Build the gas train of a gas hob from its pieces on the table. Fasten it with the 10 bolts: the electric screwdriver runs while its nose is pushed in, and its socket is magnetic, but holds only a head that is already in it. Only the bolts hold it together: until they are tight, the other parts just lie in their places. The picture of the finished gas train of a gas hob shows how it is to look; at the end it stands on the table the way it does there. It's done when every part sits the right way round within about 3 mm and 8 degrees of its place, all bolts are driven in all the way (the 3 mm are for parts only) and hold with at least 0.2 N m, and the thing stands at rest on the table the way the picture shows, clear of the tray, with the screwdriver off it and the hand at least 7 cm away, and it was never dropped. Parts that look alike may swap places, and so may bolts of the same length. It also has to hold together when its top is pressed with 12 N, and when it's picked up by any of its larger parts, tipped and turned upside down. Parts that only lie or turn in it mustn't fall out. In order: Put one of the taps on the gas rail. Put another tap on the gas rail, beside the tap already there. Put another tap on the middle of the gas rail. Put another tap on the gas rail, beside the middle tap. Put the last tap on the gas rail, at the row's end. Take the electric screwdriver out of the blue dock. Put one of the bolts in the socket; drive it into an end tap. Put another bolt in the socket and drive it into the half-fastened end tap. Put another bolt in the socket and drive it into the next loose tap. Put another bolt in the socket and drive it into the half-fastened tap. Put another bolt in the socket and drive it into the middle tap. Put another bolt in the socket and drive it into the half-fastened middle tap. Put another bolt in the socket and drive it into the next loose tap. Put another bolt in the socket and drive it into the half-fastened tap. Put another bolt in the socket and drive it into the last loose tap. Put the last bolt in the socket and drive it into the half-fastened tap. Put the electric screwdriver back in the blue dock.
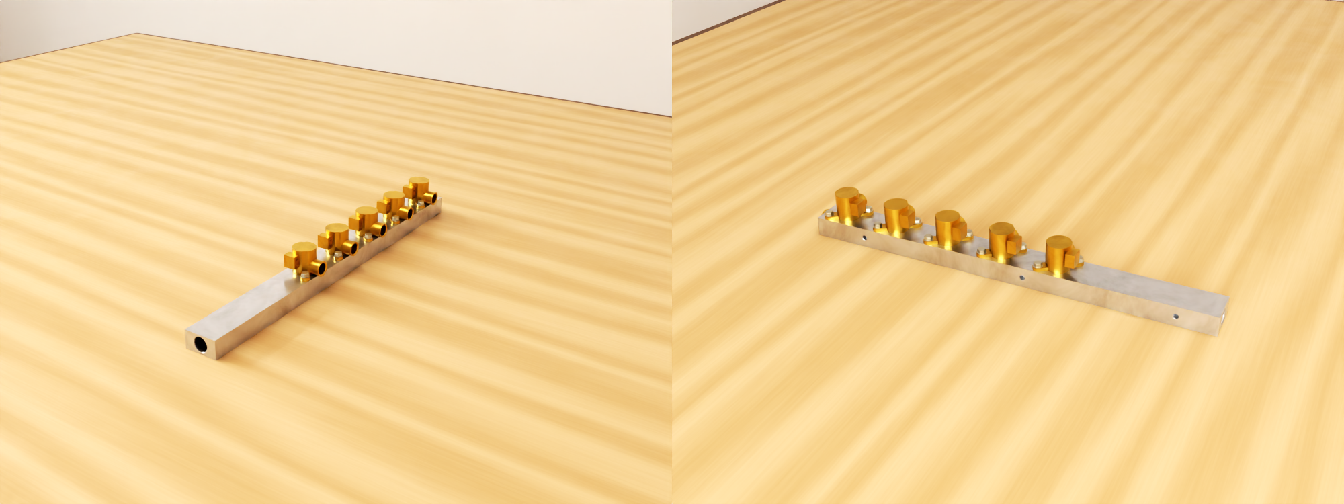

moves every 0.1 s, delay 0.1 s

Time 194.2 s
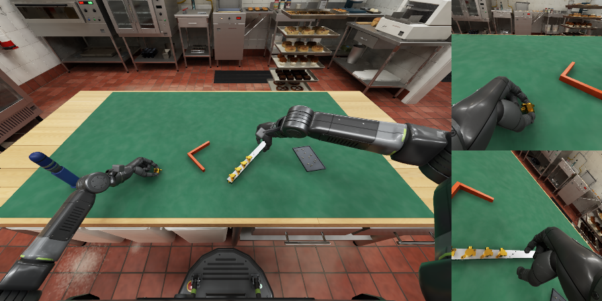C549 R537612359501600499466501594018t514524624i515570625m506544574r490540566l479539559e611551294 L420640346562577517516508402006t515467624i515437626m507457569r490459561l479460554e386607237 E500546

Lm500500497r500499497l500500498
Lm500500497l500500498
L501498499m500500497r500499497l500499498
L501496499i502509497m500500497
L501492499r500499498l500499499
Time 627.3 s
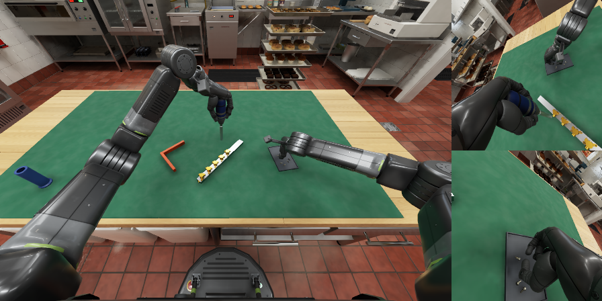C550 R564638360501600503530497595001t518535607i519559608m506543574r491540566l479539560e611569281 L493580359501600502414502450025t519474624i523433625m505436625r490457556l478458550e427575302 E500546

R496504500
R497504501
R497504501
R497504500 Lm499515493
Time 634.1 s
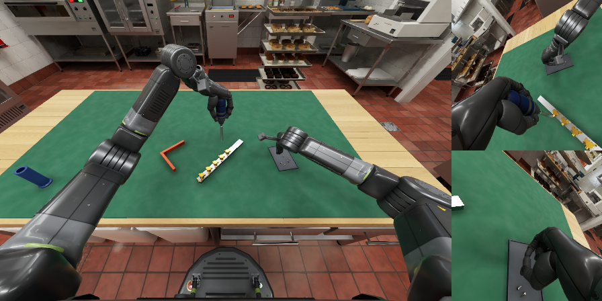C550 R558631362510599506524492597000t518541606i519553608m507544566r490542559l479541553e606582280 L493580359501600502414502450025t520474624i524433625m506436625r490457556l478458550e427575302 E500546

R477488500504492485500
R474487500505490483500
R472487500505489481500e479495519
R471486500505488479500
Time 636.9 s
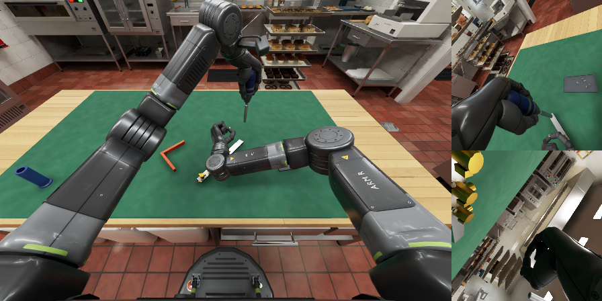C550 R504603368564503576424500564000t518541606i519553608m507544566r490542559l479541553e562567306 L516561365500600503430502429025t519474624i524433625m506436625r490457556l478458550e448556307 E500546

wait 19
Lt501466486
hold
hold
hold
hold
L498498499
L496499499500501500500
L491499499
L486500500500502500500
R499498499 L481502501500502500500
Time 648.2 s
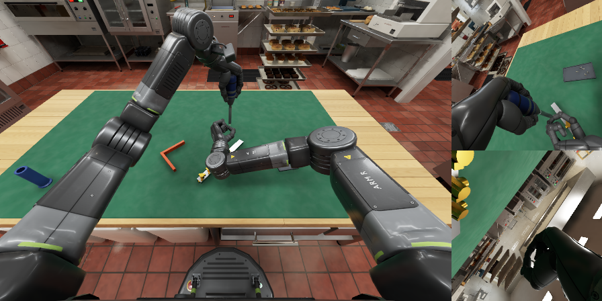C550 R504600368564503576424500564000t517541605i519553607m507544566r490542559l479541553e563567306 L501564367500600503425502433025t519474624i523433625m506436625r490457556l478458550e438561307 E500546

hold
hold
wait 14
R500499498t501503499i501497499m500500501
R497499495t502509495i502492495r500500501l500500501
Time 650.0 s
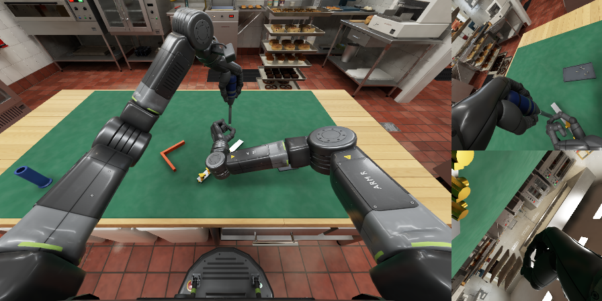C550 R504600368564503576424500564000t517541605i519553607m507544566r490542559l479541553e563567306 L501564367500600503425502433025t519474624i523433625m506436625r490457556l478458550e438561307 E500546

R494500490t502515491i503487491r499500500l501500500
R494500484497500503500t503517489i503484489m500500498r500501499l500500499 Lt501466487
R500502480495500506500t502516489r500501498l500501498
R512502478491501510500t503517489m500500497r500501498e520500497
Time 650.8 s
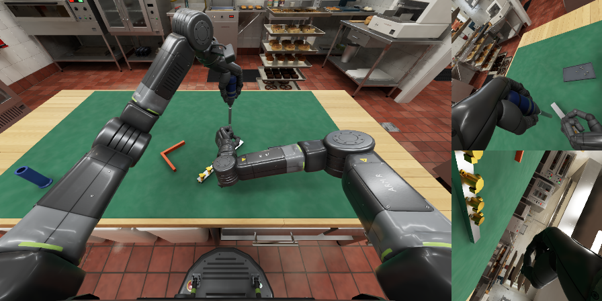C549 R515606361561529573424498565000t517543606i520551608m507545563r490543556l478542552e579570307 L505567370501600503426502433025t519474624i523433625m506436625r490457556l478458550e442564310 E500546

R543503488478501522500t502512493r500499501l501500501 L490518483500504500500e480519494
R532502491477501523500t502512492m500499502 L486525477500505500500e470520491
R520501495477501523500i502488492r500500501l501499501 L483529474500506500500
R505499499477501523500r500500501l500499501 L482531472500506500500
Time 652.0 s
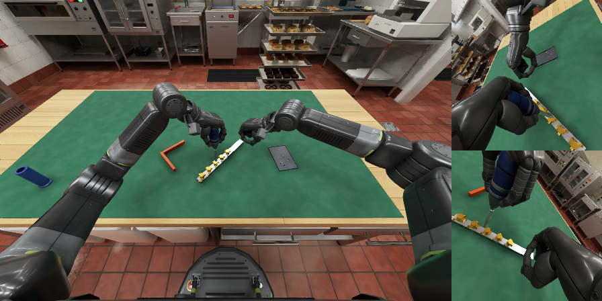C550 R518610353485599493431495573000t517543606i520551608m507544566r490542558l478541553e603565290 L487598342501600504414503449025t519474624i523433625m506436625r490457556l478458550e411589290 E500546

R486504505476500525500 L499506498
R486505504476501525500 L499502498
R486506504476501525500
R486507504475500525500
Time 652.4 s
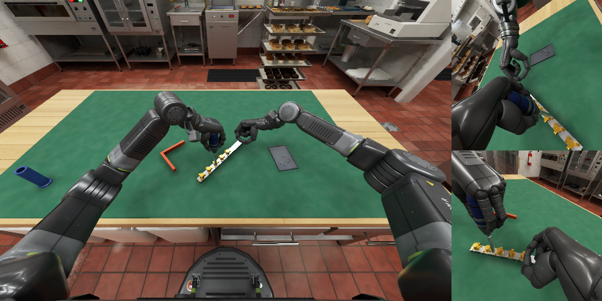C550 R513611354457583465433496574000t517543606i520551608m507544566r490542558l478541553e598573291 L486601342501600503414502449025t519474624i523433625m506436625r490457556l478458550e411590289 E500546

R485507503475500525500
R483505500478501522500
R481504497482501518500
R481502493487501513500
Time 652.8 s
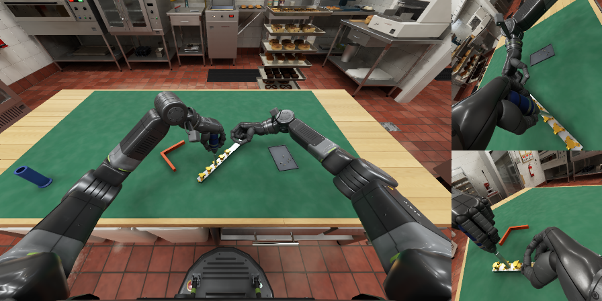C550 R506613355434549443434500575000t517543606i520551608m507544566r490542558l478541553e585584293 L486601342501600503414502449025t519474624i523433625m506436625r490457556l478458550e411590289 E500546

R483501490492500508500
R487500490496500504500 L500498499
R490499491
hold
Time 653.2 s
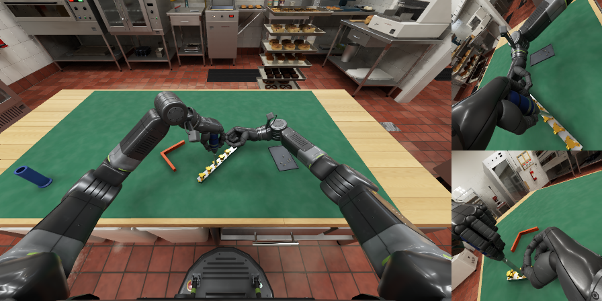C550 R499613351429532438435501576000t517543606i520551608m507544566r490542558l478541553e580589293 L487601342501600503414502449025t519474624i523433625m506436625r490457556l478458550e411590289 E500546

R498500497
hold
hold
hold
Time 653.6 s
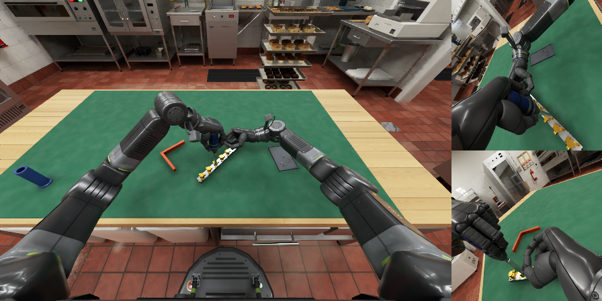C550 R497614350428532438435501576000t517543606i520551608m507544566r490542558l478541553e580590292 L487601342501600503414502449025t519474624i523433625m506436625r490457556l478458550e411590289 E500546

R500498498
Re501497501
hold
hold
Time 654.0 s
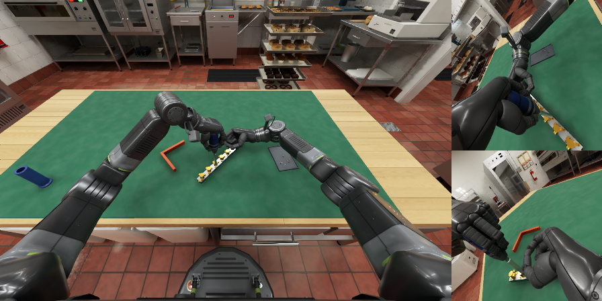C550 R497613350428532438435501576000t517543606i520551608m507544566r490542558l478541553e581590292 L487601342501600503414502449025t519474624i523433625m506436625r490457556l478458550e411590289 E500546

hold
R500499499
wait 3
Lt501466486
hold
hold
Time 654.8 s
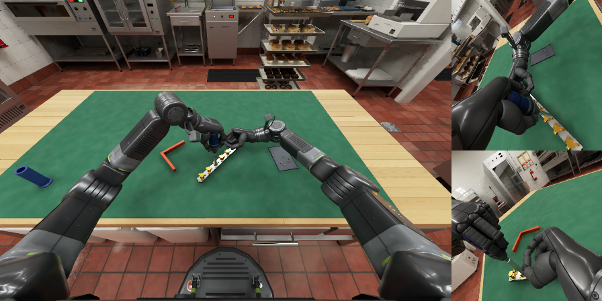C550 R497614350428532438435501576000t517543606i520551608m507544566r490542558l478541553e581590292 L487601342501600503414502449025t519474624i523433625m506436625r490457556l478458550e411591289 E500546

hold
hold
hold
hold
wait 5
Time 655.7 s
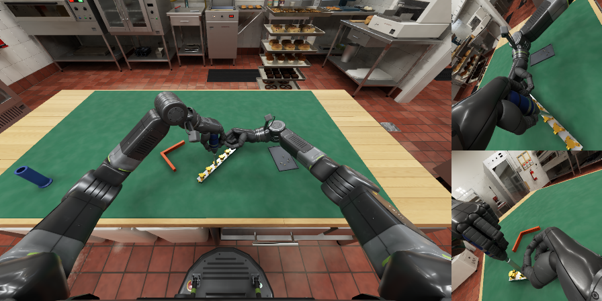C550 R497614350429532438435501576000t517543606i520551608m507544566r490542558l478541553e581590292 L487601342501600503414502449025t519474624i523433625m506436625r490457556l478458550e411591289 E500546

hold
hold
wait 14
Li498517495
hold
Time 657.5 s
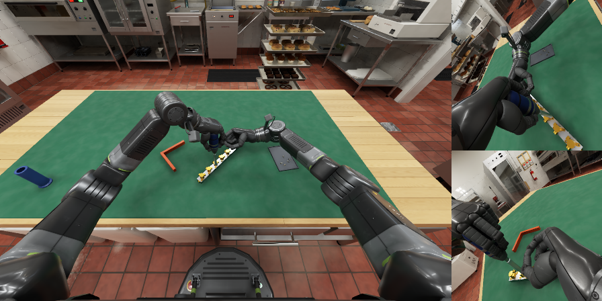C550 R497614350428532438435501576000t517543606i520551608m507544566r490542558l478541553e581590292 L487601342501600503414502449025t519474624i523433625m506436625r490457556l478458550e411591289 E500546

hold
hold
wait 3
L500499500t500466487
L499500501
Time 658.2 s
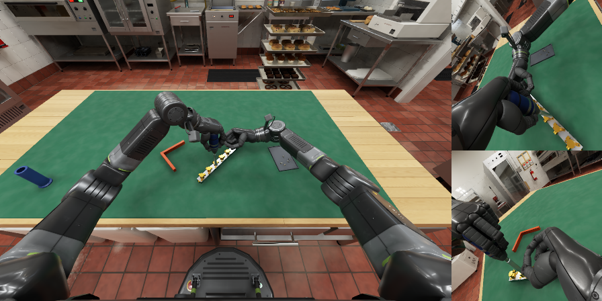C550 R497614350428532438435501576000t517543606i520551608m507544566r490542558l478541553e581590292 L487601342501600503414502449025t519474624i524433625m506436625r490457556l478458550e411591289 E500546

L499503501
L499505500
L500507500t500466486
L500507500
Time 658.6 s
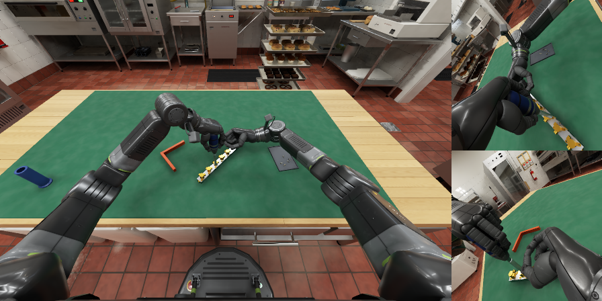C550 R497614350428532438435501576000t517543606i520551608m507544566r490542558l478541553e581590292 L486603343501600503414502449025t519474624i524433625m506436625r490457556l478458550e411592288 E500546

L499505500
L498502500
L497499500
L496499500
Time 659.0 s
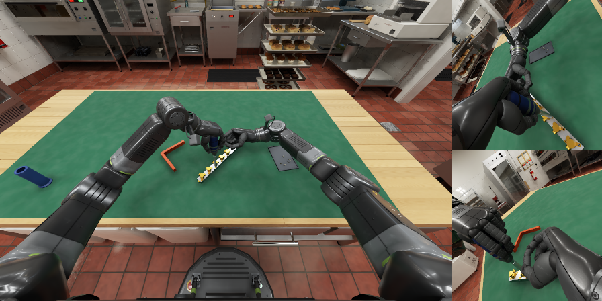C550 R497613350428532438435501576000t517543606i520551608m507544566r490542558l478541553e581590292 L486605343501600503414502449025t518474624i524433625m506436625r490457556l478458550e411592287 E500546

hold
L499499499
hold
L501499499
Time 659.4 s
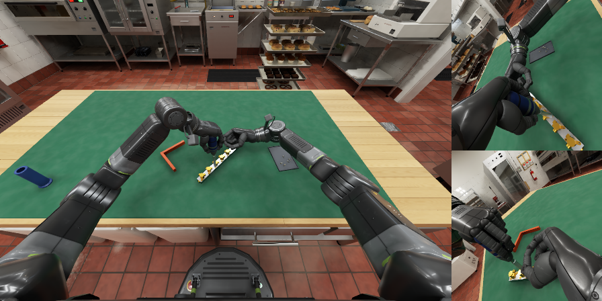C550 R497614350429532438435501576000t517543606i520551608m507544566r490542558l478541553e581590292 L485606343501600503414503449025t518474624i524433625m506436625r490457556l478458550e410592287 E500546

L502498499
L503498498
hold
L501498499
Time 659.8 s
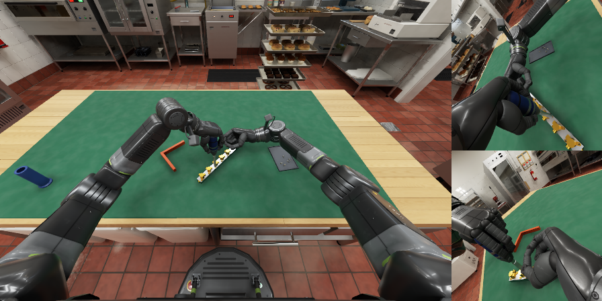C550 R497614350429532438435501576000t517543606i520551608m507544566r490542558l478541553e581590292 L486606343501600503414502449025t518474624i524433625m506436625r490457556l478458550e411592287 E500546

L500499500
hold
L500499499
hold
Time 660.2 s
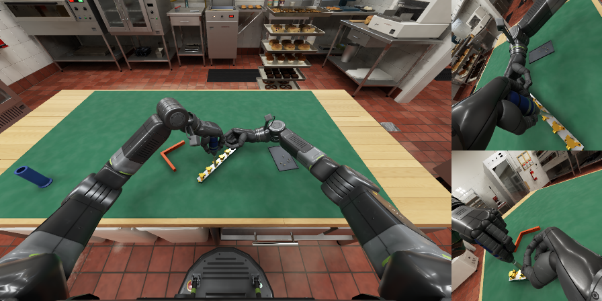C550 R497614350428532438435501576000t517543606i520551608m507544566r490542558l478541553e581590292 L486606343501600503414502449025t518474624i524433625m506436625r490457556l478458550e411592287 E500546

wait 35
Rt502512493i502490493
Rt502510496i501492498
Rt502495510i498508512m500500502r500500501
Rt499472519i496535519r500500502l501500502
Rt498450515i496548514m500499507r500500504l500500503
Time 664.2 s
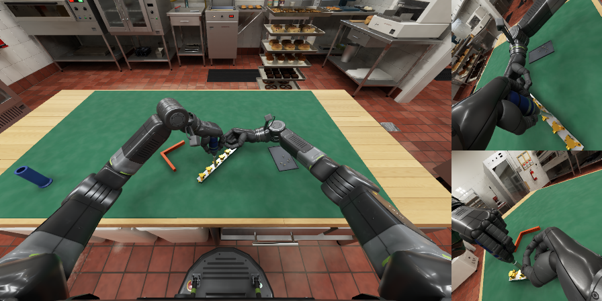C550 R497614350429532438435501576002t518536617i517562622m507544567r490542559l478541553e581590292 L486606343501600503414502449025t518474624i524434625m506436625r490457556l478458550e411593287 E500546

Rt496453506i498544502m500500506r499500504l500499503
Rt499471498m500500505r500498506
Rt499488497r500498504l500500502
Rt500495499r500499503l500500502
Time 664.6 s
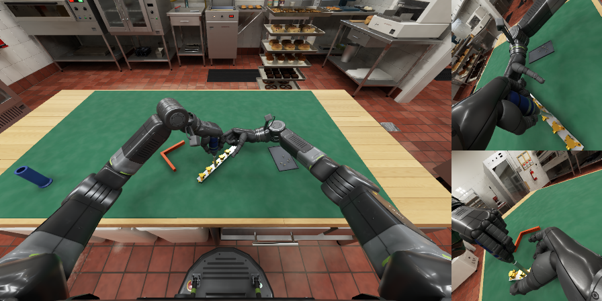C550 R497614350428532438435501576068t515491624i515605624m507544573r490541564l478540556e581590292 L486606343501600503414502449025t518474624i524434625m506436625r490457556l478458550e411593287 E500546

hold
Rl500500502
Rl501500501
hold
Rl501499501
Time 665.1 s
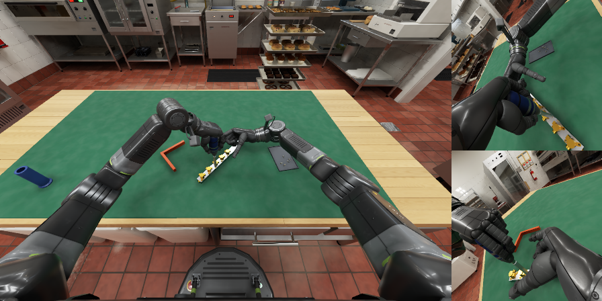C550 R497614350428532438435501576072t515488623i515606624m507544574r490540566l479539560e581590292 L486606343501600503414502449025t518474624i524434625m506436625r490457556l478458550e411593287 E500546

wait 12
Rt500504501i500496501
R499499498t500510502i500490502
R498499498t500511501i500489501
R496499497t500513500i500487500
R495500496t500510500i500488500
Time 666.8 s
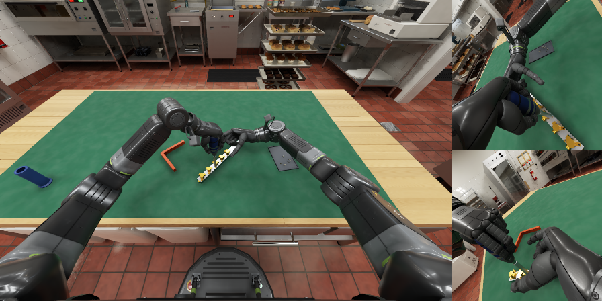C550 R497614350428532438435501576056t515498625i515594625m507544574r490540566l479539560e581590292 L486606343501600503414502449025t518474624i524434625m506436625r490457556l478458550e411593287 E500546

R494500496t500511500i500488500
R494500496t500513500i500487500
R494499496t500512500i500489500
R494500495t500509500i500495500
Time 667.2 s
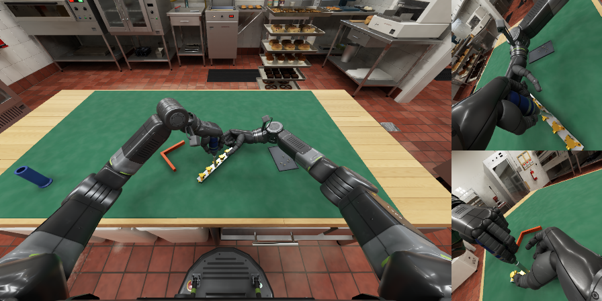C550 R494614349428532438435501576031t515515625i515577625m507544574r490540566l479539560e580591292 L486606343501600503414502449025t518474624i524434625m506436625r490457556l478458550e411593287 E500546

R493499494t500502500i500497500
R491499493t500502500
R489498491i500496500
R489498490t501511498i501488498m500500498r500500498l500500498
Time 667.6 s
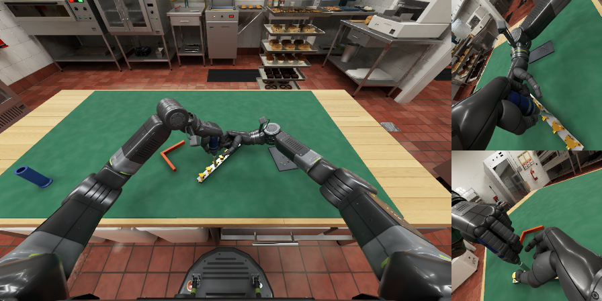C550 R491614346429532438435501576025t515518625i515573625m507544574r490540566l479539560e580592291 L486606343501600503414502449025t518474624i524434625m506436625r490457556l478458550e411593287 E500546

R489497490t500501500i500501500m500500501r500499500l500501500
R491498491i500504500r501500500l500500501
R494498493r500500501l500500501
R497498495
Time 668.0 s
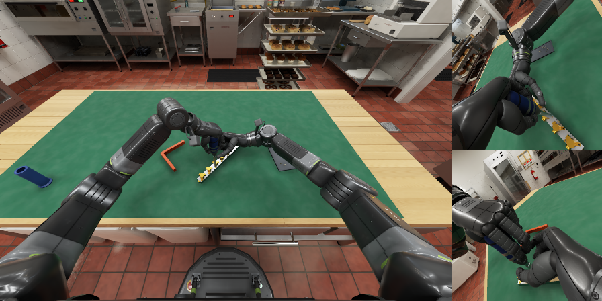C550 R487614343429532438435501576023t515521624i515573625m507544574r490540566l479539560e581593290 L486606343501600503414502449025t518474624i524433625m506436625r490457556l478458550e411593287 E500546

R499498498
Rt500506500i500497500 L500498499
Ri500496500
Rt500506500
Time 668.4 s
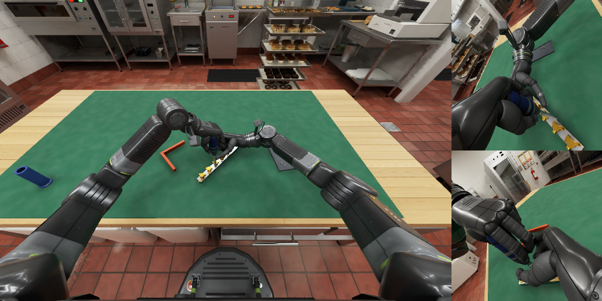C550 R487614343428532438435501576019t515524625i515572625m507544575r490540566l479539560e581593290 L486606343501600503414502449025t518474624i524433625m506436625r490457556l478458550e411593287 E500546

Rt500505500i500496501
Rt500505500i500497500
Rt500505500i500495500
Rt500505500i500494500
